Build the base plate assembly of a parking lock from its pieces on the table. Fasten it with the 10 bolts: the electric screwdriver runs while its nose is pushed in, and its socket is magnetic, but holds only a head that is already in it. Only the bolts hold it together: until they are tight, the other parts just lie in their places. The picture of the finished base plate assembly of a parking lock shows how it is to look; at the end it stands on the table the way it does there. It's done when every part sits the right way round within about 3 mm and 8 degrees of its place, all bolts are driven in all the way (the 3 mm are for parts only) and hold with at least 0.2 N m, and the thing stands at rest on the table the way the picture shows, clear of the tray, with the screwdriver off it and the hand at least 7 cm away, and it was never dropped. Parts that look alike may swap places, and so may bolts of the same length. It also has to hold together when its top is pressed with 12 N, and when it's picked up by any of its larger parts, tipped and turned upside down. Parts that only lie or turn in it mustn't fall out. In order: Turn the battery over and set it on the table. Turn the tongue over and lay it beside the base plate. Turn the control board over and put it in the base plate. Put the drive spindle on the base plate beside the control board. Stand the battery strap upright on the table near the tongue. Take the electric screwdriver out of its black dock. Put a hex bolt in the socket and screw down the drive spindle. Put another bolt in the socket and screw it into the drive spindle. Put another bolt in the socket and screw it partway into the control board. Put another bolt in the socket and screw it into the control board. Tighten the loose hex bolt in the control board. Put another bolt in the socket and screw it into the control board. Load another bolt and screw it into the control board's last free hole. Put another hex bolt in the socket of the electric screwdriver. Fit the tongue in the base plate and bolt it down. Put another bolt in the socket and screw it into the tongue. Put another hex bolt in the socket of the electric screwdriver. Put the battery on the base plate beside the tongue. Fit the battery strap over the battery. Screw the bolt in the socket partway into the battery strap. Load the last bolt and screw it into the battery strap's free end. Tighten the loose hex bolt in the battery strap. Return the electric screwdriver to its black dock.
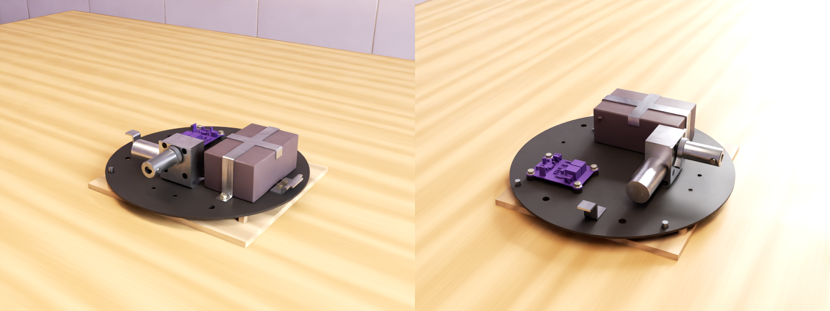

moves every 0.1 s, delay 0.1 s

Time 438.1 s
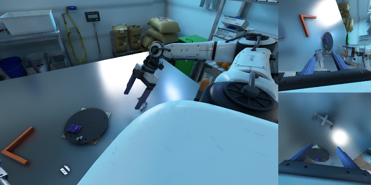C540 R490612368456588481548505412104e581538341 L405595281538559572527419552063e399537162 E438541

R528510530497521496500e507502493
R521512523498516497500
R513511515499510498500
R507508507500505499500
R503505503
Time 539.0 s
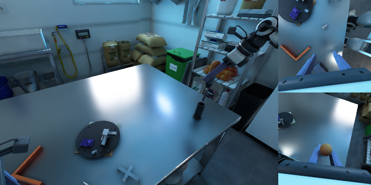C536 R593575382466587536574501567034e619531284 L427611284501600500564499423074e369525238 E490536

E631535
E607529
E576520
hold
hold
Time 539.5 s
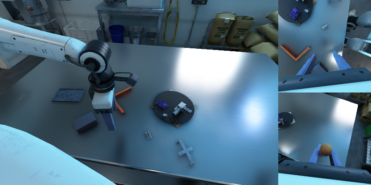C546 R669571291497587549600501506034e627527199 L478607320501600499502499400074e404521320 E529547

hold
hold
hold
hold
hold
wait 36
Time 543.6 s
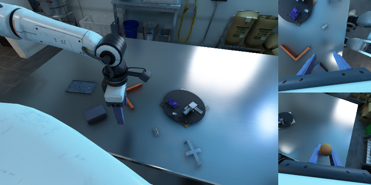C547 R673571280500587549600501499034e625527191 L484607321501600499495499400074e410521326 E533547

hold
R498499500 L499500501500499500460
R493499500500498499500 L495500504500499500460
R486499501499496499500 L490501509500498501460
R475499502499493500500 L483504516500497502500
R463499503498489500500 L477505523499496502460
R451499502498487500500 L472504529499495503474e482505489
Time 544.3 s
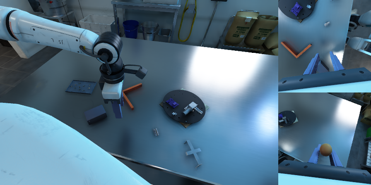C547 R664571281497588548600500508034e624527187 L478608327499600499499499400034e403524323 E533548

R444498502498486500500 L469504533500494504500
R444499500498485500500e499498489 L467503535500494504500
R446498499498485501500 L466504534500494503500e487509492
R447500500499486501500 L466506533500494503500
R448502503499486501500 L465507533500494504500
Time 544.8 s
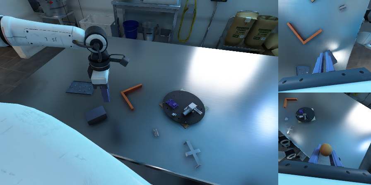C547 R637572281486589543595499532034e624529183 L462611344494600497510498400010e397528319 E533547

R449501504499485501500 L466504534500494504500
R449501503500485501500 L466504534500494504500
R448500501501485501500 L465504533500494504500
R448499501500485501500e500496508 L466505533501495504500
R450499503500486502500 L467506533501495504500e506500505
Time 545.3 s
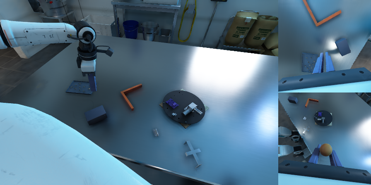C547 R608573283475589537582500557034e624529184 L442614362488599494522497402010e395530317 E533548

R450498505501486502500e501497515 L468508531501494504500
R448499504502485502500 L474513526501495504500e511498508
R449501502501486502500 L480518519501497503500
R454499502501488502500 L489518514501498502500
R462500501502490501500 L494520506
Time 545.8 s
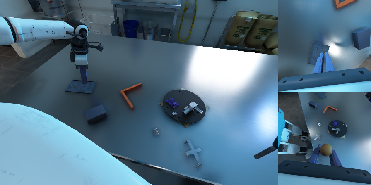C547 R579572284463588530564501577034e625525193 L426618377482598493531499405010e399529321 E533548

R475500502502493501500 L497515502
R486500502501495501500 L499509500e499507499
R494499501e500499504 L499504500
L500501500e498502499
hold
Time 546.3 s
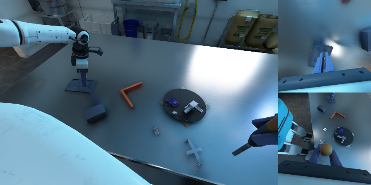C547 R567572285458587526554500584034e624525199 L424625379481598493531499405010e402530322 E533548

hold
hold
hold
hold
hold
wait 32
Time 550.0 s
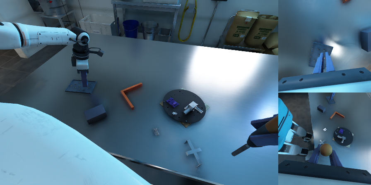C547 R567572285458587527554500584034e624525199 L425625379481598493531500405010e401532322 E533548

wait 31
L500501500
L500504500
L500508500
L499512499
L499512499
L500510500
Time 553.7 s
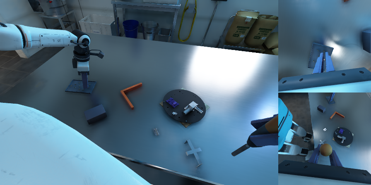C547 R567572285458587527554500584034e624525199 L424629379481598493531500405010e402533323 E533547

L500508500
L500506500
hold
L499505500
hold
hold
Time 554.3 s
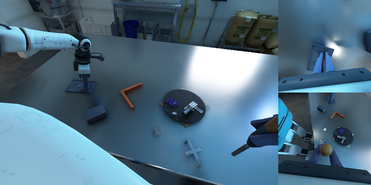C547 R567572285458587527554500584034e624525199 L424631379481598493531500405010e403534324 E533548

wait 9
L500504500
L500503500
L500502500
L500501499
L500501499500500500497
hold
hold
L499501500500500500497
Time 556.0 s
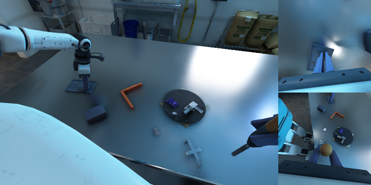C547 R567572285458587527554500584034e624525199 L425631379481598493531500405003e403534324 E533548

hold
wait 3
L499501500500500500509
hold
hold
L499501500500500500509
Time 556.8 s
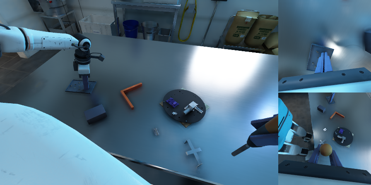C547 R567572285458587527554500584034e624525199 L425631379481598493531500405002e402534323 E533547

L499501500500500500509
L499501499500500500509
L500499499500500500509
L500494500500500500509
L500489501500500500509
L501487500
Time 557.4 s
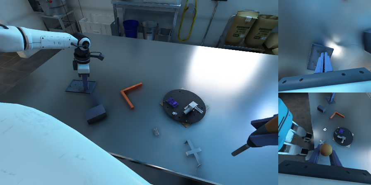C547 R567572285458587527554500584034e624525199 L425630379481598494531500405003e402533323 E533548

L501489500500500500509
L500494500
hold
hold
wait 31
R499500501500500501500 L500498500
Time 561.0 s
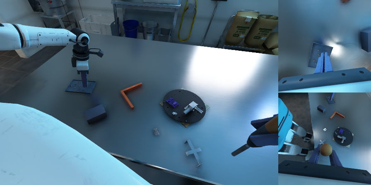C547 R567572285458587527554500584034e624525199 L425626379481598494531500405003e401532322 E533548

R498501503501500502500 L500495500
R496502506502500504500 L500491499
R491503509503499507500 L503486497499500499500
R487505513504499509500 L510484494499502497500
R486508517505499511500 L520486487497504493500
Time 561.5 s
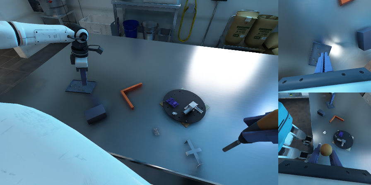C547 R564574289450582529553502585034e625527199 L426621378483598493531499405003e400532321 E533547

R486508518506499513500 L530489480496506489500
R486507517507499513500 L538494474495508486500
R485507517507499513500 L545498471494510483500e494499495
R485507517506499513500 L548500470495510482500
R484508517506498512500 L549501469496510482500
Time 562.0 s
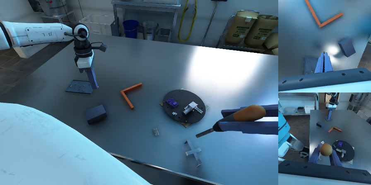C547 R555579299432563536550505586034e625538202 L446617365506599486514486402003e395532318 E533547

R484508517506499512500 L550502469496510481500
R484507517506499513500 L550500471497510481500
R485506517506499513500 L547499472498509481500
R486506516506499512500 L545498473499509480500
R487506515506499511500 L546497473500509480500
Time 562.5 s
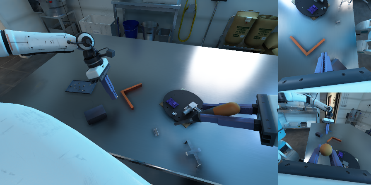C547 R546583308418540540546507589034e622551208 L473617348535591478489480403003e394534316 E533548

R489506513505499509500 L547497473500508480500e503502502
R490506510503499506500 L547496472501508480500
R491506507502500504500 L546495471502508480500
R492508503 L546496474502507481500
R493507501 L543500478502505483500
